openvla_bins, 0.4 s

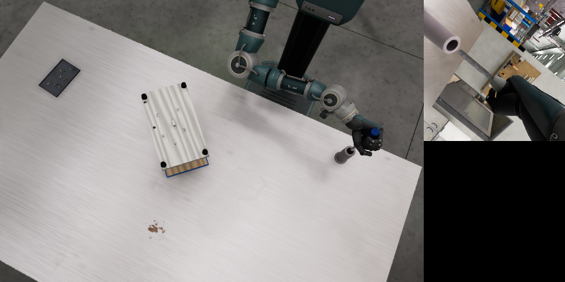R 493 53 1111, 6 98 -21, 98 -2 17, 0, tips 35 63 103, 20 37 68, 5 36 68, -9 32 65, -21 30 63. Base. Camera 1310, 1 -31 -95

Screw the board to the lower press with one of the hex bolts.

128 124 114 128 128 128 0 128 128 128 128 128 128 128 128 128 128 128 128 128 128 128 128 128 128
